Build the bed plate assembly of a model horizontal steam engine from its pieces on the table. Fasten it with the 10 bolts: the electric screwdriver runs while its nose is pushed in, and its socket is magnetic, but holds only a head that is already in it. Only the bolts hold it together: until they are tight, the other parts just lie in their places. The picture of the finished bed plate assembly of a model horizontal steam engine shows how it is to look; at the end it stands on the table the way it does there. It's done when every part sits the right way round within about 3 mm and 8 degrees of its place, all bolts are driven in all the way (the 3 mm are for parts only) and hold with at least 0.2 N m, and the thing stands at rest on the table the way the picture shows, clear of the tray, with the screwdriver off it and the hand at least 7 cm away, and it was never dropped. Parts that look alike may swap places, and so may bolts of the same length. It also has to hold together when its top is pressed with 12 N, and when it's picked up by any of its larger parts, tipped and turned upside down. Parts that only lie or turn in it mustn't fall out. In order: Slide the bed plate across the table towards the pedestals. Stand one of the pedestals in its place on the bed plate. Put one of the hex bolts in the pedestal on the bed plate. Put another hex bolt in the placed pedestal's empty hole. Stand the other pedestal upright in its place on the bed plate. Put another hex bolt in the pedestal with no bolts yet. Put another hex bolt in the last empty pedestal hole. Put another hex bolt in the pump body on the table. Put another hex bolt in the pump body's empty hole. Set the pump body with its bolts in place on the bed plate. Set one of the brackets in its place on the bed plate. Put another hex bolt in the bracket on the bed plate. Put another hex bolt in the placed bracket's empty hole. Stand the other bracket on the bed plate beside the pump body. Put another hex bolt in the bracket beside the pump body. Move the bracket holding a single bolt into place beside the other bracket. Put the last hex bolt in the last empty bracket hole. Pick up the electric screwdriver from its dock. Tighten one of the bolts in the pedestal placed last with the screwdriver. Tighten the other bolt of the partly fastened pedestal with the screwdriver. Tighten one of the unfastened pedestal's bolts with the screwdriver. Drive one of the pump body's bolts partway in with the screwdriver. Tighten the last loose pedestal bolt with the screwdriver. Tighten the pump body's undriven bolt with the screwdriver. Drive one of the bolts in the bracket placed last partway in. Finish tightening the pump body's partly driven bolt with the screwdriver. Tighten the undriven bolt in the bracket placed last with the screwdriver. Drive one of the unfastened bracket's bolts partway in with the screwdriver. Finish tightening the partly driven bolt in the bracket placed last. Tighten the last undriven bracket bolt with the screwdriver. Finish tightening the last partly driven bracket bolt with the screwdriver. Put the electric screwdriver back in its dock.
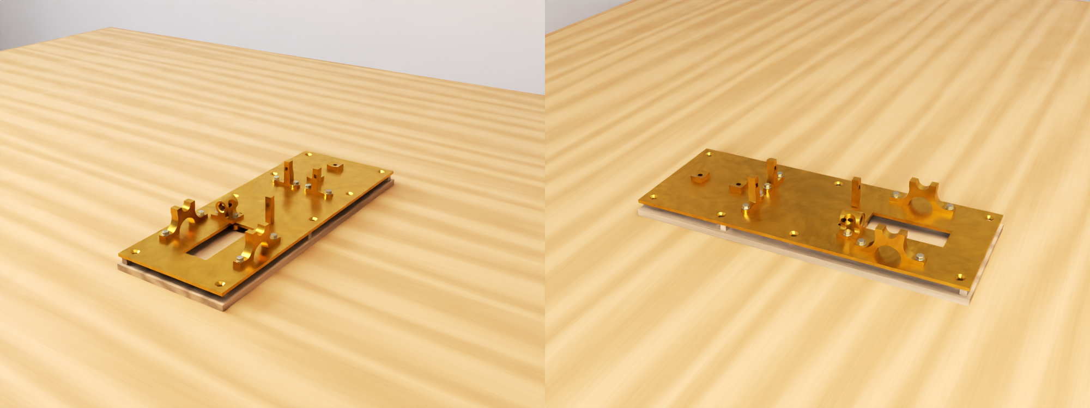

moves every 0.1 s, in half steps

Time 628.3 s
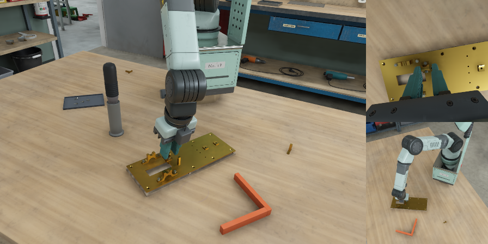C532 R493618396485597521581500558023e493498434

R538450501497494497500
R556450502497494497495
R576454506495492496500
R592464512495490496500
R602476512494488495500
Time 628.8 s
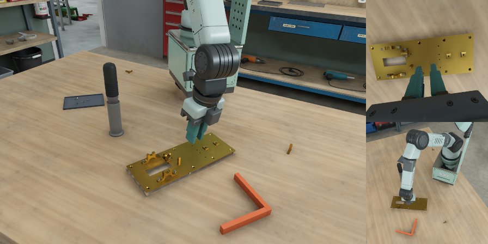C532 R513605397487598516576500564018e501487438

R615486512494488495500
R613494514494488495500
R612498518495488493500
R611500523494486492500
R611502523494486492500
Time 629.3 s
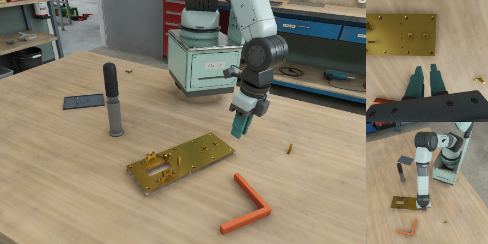C532 R543604402491599508568500573018e516483438

R607502522495488493500
R604502522495488493500
R604504525494488492500
R603510526494488492500
R598520527495488493500
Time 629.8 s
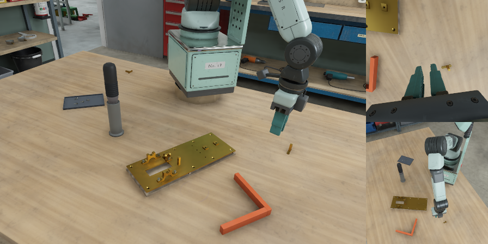C532 R571606409497600502559500581018e532483439

R582528524497490495500
R563536521497492495500
R546540517497494497500
R529544512498496499500
R517538504
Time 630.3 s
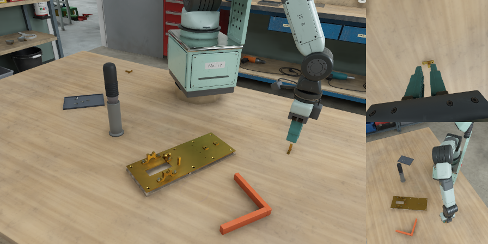C532 R585616413499600500554500584018e545490439

R507522501
hold
hold
hold
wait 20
R500508503
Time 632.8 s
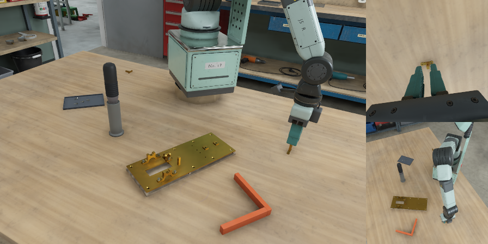C532 R585618413499600500554500584018e546492438

R499520504
R499524504
R500518500
R500512500
R500508500
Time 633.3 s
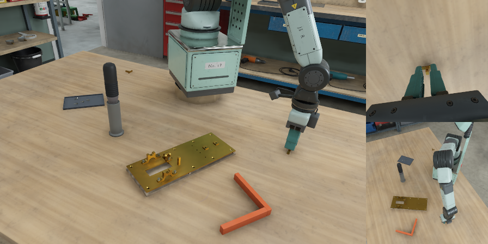C532 R585623414499600500554500584018e547496437

R500504500
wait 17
R500500500500500500483
hold
hold
hold
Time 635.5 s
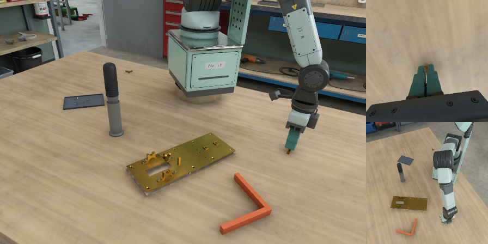C532 R585623414499600500554500584006e548496437

hold
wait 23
R500498500
R500492500
R493480499498496499500
R481466495500490500500
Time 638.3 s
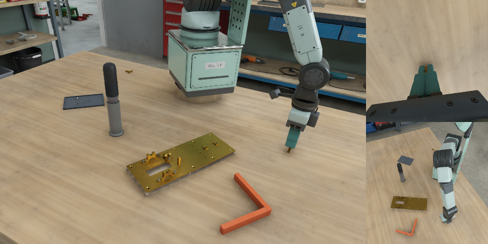C532 R585621414500600500553501585005e547494438

R465460489500482500500
R445460485501474498500
R426468483503464500500
R411478478502456501500
R403488476500450500500
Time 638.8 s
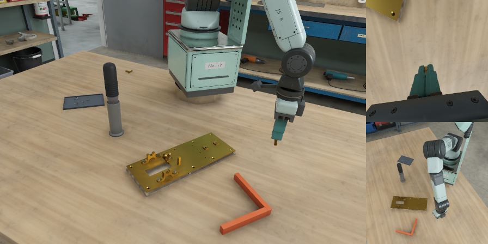C532 R568612409500600500528500596005e530487437

R397494479500448500500
R389498480502446501500
R390498481502446501500
R392498483502448501500
R392498486500448500500
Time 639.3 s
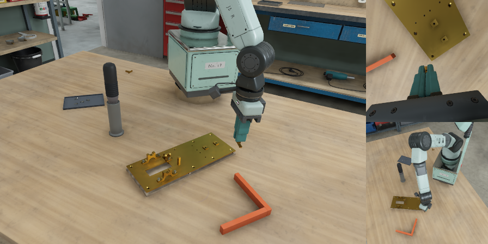C532 R539611404499600501479499598005e504487437

R404502490500452500500
R416504492500456500500
R431510495502466501500
R450518497500476500500
R470522501500484500500
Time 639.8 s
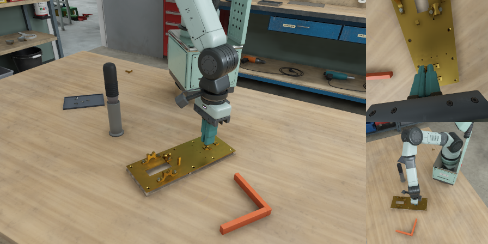C532 R519613402499600501446498584005e487490440

R484520500500492500500
R494518498
R498516496
R500514497
R501510498
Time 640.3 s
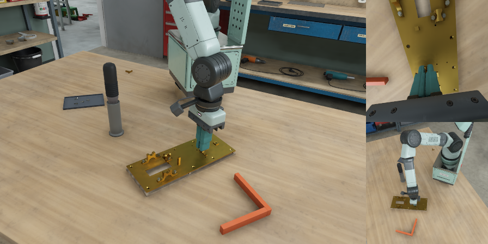C532 R517617402499600501443498582005e486493438

hold
R500502500
hold
R500500500500498500500
hold
hold
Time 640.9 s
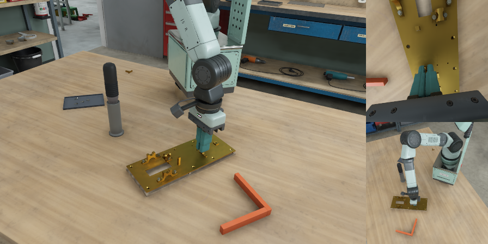C532 R517618401499600501443498582005e486494438

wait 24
R500502500
hold
R500504500
R500504500
hold
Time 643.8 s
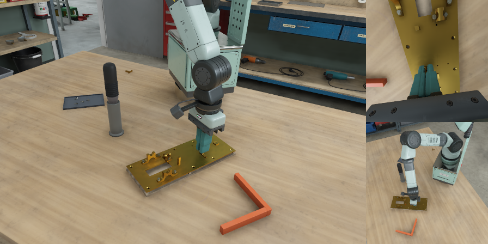C532 R517619402499600501442498582005e486494438

hold
hold
hold
Re510496498
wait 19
R500500500500500500515
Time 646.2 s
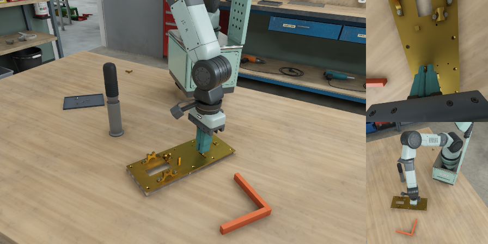C532 R517619402499600501442498582005e488494438

R500500500500500500506
hold
hold
hold
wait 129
R500496500
